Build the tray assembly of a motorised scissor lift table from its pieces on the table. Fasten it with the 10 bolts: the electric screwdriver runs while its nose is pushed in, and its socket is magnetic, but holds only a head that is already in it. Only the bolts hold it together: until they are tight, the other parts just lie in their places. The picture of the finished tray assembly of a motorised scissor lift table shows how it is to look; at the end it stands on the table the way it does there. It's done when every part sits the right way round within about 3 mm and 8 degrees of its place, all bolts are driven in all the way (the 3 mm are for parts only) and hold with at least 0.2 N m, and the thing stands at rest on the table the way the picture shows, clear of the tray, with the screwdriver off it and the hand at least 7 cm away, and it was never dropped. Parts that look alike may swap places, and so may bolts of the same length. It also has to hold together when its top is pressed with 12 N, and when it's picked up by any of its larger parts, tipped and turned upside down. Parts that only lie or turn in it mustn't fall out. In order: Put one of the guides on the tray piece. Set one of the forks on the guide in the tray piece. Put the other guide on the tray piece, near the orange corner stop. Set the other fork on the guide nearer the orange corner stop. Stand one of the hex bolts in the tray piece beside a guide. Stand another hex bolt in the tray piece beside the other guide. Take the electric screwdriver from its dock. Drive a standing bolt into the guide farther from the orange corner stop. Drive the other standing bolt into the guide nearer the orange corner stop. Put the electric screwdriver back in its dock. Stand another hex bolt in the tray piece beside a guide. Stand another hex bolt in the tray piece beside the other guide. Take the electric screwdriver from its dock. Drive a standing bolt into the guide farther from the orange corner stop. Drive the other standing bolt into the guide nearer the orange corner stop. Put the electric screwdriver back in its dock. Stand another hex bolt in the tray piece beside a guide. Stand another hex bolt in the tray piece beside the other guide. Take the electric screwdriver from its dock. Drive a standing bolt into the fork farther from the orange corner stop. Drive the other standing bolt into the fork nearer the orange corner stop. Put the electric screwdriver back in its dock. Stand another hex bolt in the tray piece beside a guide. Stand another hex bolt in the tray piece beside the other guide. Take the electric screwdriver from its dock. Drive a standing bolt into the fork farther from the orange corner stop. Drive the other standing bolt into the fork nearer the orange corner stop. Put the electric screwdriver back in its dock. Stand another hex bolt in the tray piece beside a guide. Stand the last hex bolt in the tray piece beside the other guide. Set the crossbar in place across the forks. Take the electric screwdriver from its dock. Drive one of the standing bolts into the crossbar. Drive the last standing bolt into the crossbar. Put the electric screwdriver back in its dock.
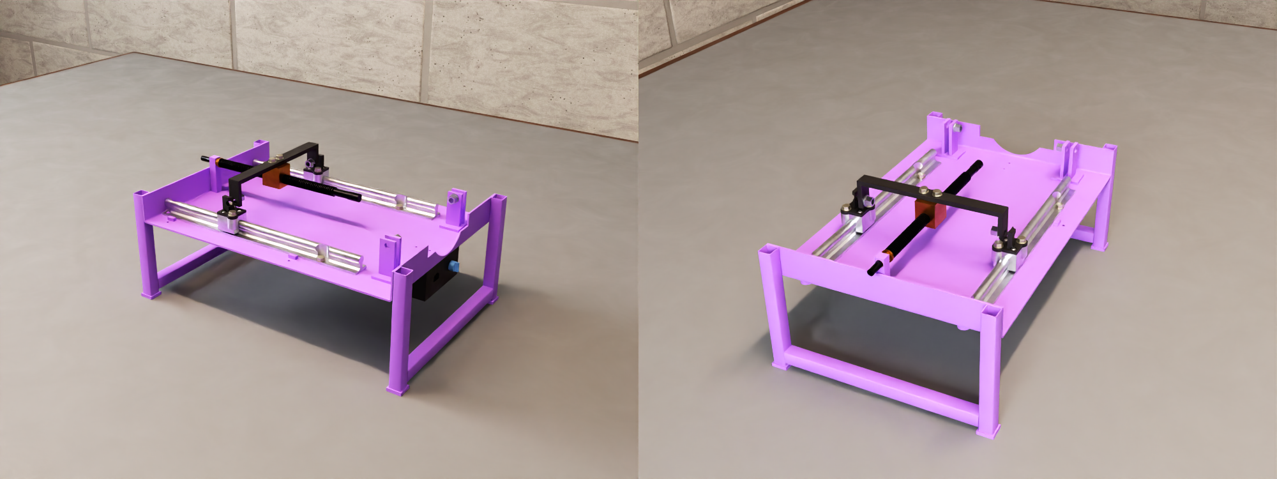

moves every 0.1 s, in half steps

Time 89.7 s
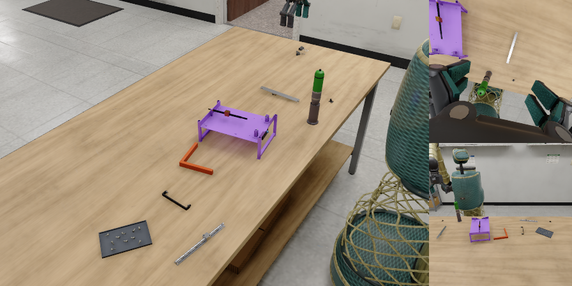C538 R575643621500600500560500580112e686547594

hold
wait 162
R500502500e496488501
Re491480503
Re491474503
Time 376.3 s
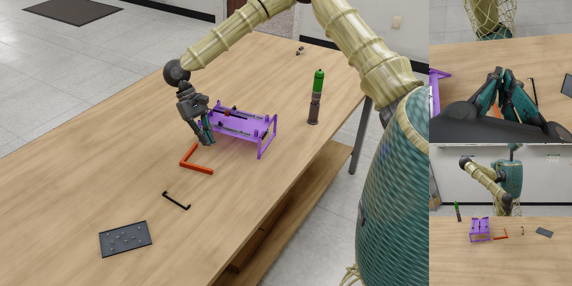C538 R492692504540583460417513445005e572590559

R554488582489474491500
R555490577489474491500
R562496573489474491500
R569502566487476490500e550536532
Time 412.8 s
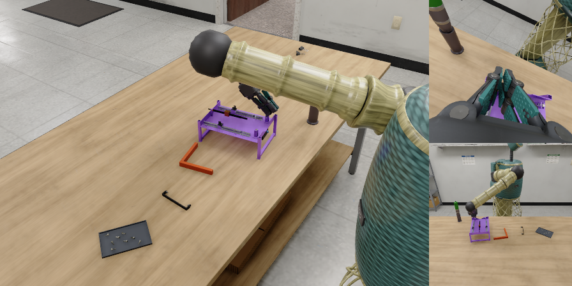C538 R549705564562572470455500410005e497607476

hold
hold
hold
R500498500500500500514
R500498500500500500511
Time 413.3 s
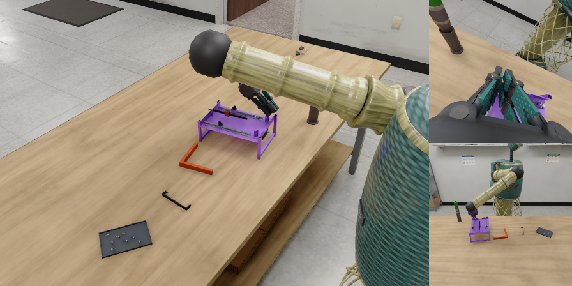C538 R549705564562572470456501410012e497607476

hold
hold
hold
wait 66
R500496500
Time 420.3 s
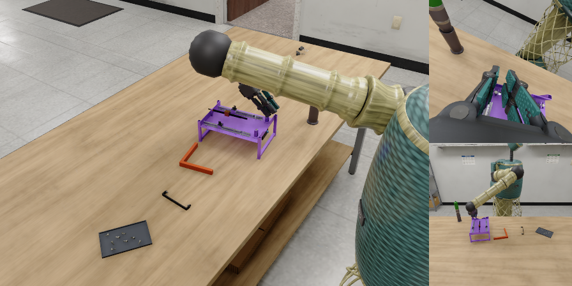C538 R549705564562572470456500410017e497607476

R501492501500500500505
R504482504499496504500
R508472506494492508500
R515460510491486514500
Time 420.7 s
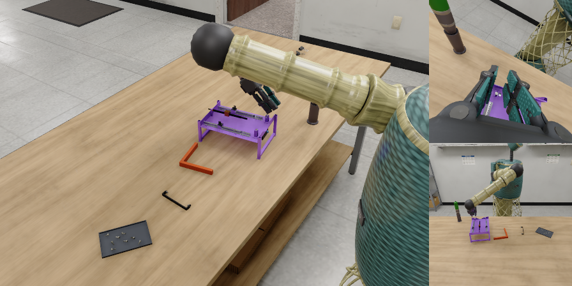C538 R551700565560574470460496409022e498603477

R520450515491480520506e525432509
R527440519490474524500
R536432523487468529506
R543430528485460534500
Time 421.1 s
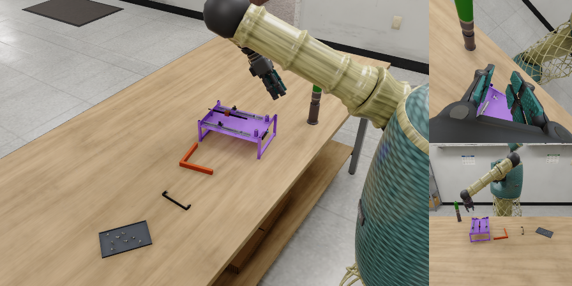C538 R557687570550583475483481403034e507583481

R549430528485452536506
R553434529488450537500
R557438534489450535506e601392527
R562448535492448532500e600408529
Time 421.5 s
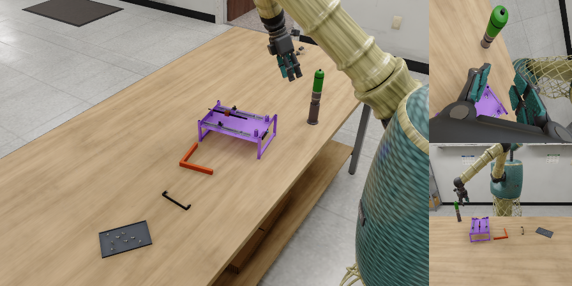C538 R570673577533593484527474407048e529556487

R566458534495448532500e590426524
R570466532498446532506e587436524
R574476531501444530500e586446529
R573484530504448527504e588450531
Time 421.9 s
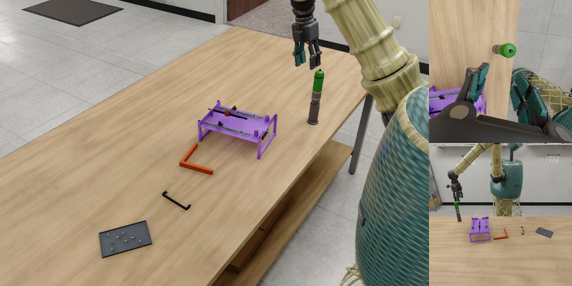C538 R586666584515599493567485428059e550540493

R563494525505454523500
R553502518505462517503
R545504515505470514500
R532506511504478510500
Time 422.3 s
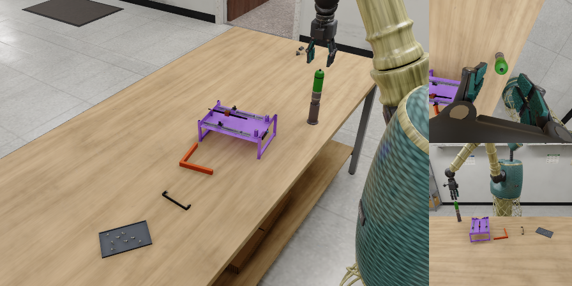C538 R598667589502600499586498448063e574530500

R521506507503486506500e531494512
R510502504503492503500
R503500500
R501498499501500499504
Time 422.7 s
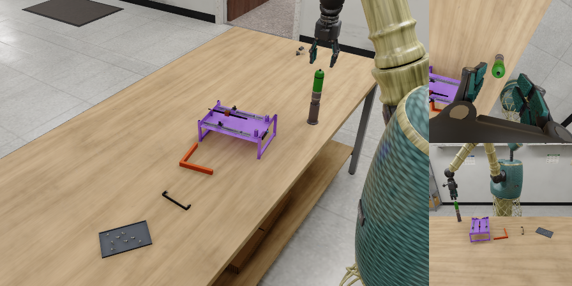C538 R600668589500600501588500453063e579529502

hold
R499500499500500500500
hold
R500498500500500500497
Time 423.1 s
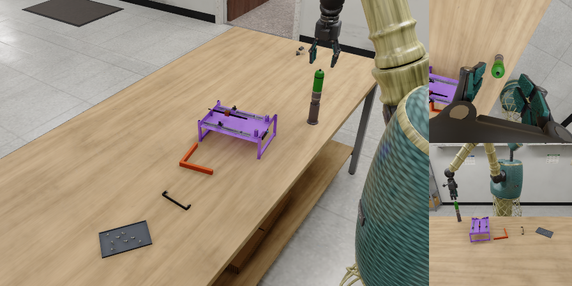C538 R600668589500600501588500453066e579529502

hold
hold
hold
hold
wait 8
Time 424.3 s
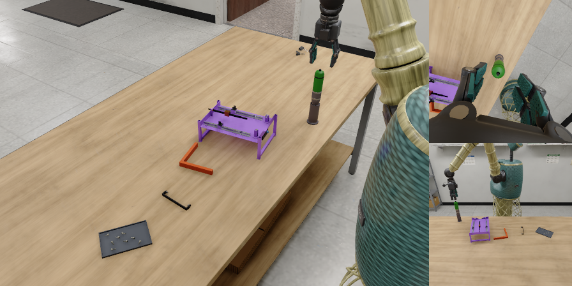C538 R600667590501600501588500453063e578529502

R501504499
R500510500
R499520501
R496534501
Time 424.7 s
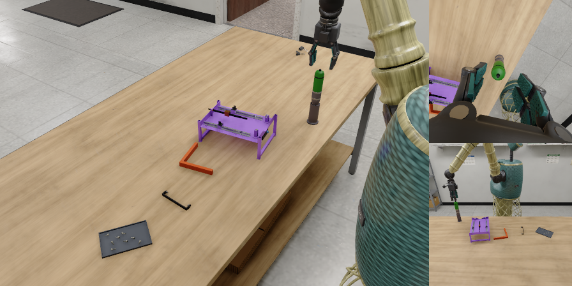C538 R600671590501600501588500453063e579530504

R496546501
R497556500
R497562497
R497562497
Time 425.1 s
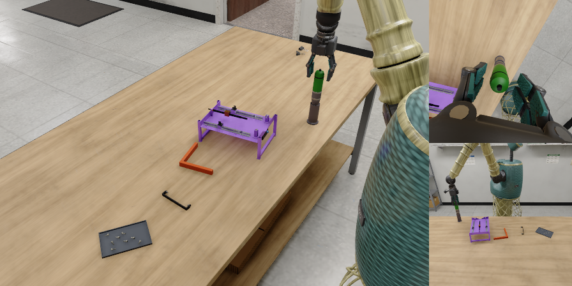C538 R599682590501600500588500453063e579535512

R496558499
R497550500
R500538500
R500526497
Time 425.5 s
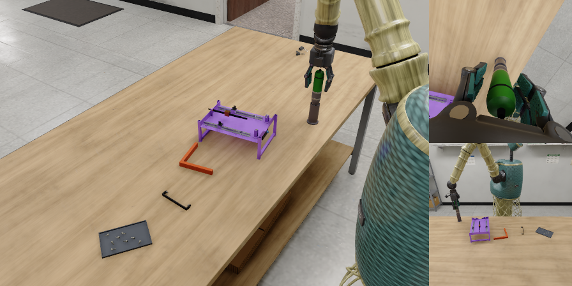C538 R598695590501600500588500453063e580540521

R500512497
hold
hold
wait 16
R501500499499500501460
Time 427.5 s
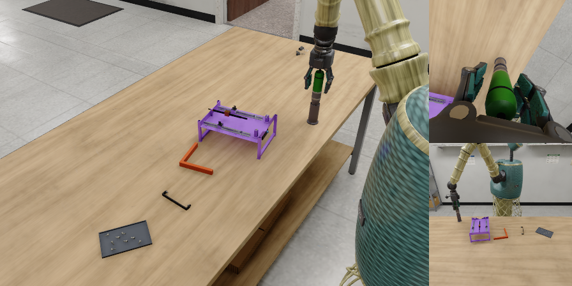C538 R598696590501600501588500453063e581540522

R501500499499500501460
R500498500500500500460
R499498499500500500460
R499498499500500500490
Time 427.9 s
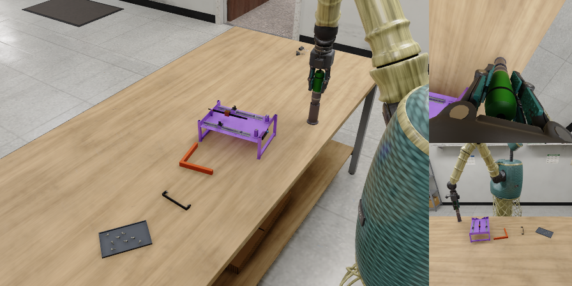C538 R598696590500600500588500453035e581540522

R499498499500500500490
R499498499500500500490
hold
hold
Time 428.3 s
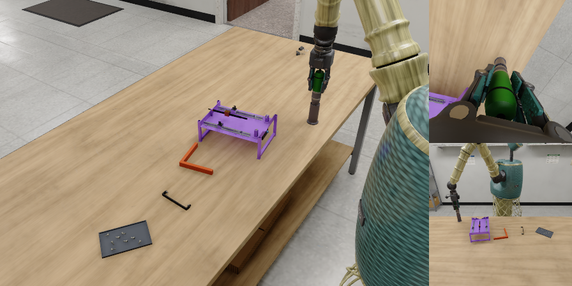C538 R598696590501600500588499453035e580540522

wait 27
R500496497
R500490500
R500482500
R501472499
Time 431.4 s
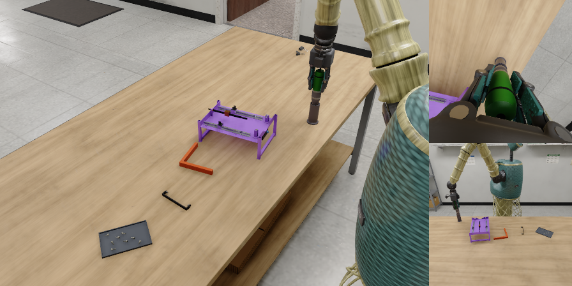C538 R598694590500600500588500453035e581540521

R500462497
R500456497
R501450496
R503444497
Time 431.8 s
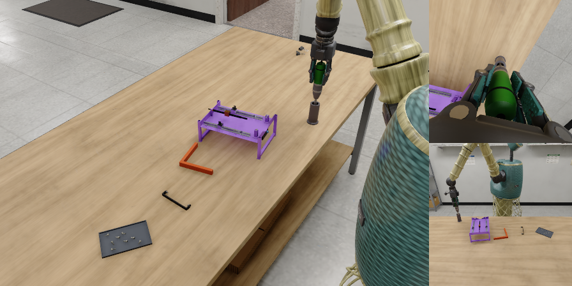C538 R598687590500600500588500453035e580536515

R500438497
R499438499e487482460
R494436500
R489434497
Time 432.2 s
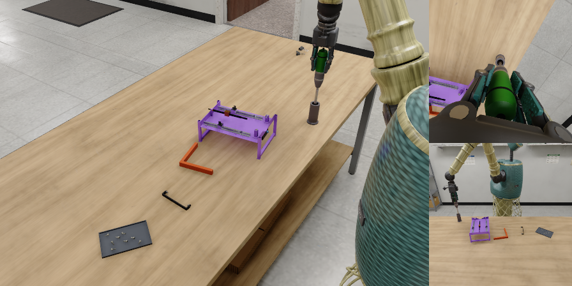C538 R598672590500600500588500453035e578531506

R483436494
R476440490
R464444485
R451448483
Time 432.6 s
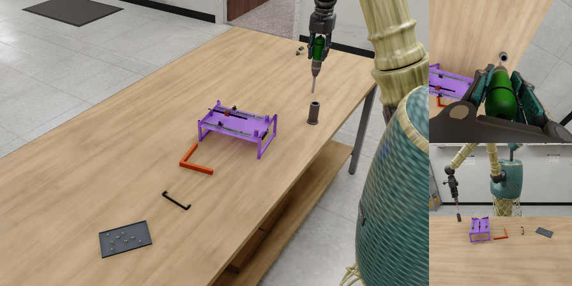C538 R592659588500600500588500453035e574528495

R438452479
R428458472
R423468466
R420478463
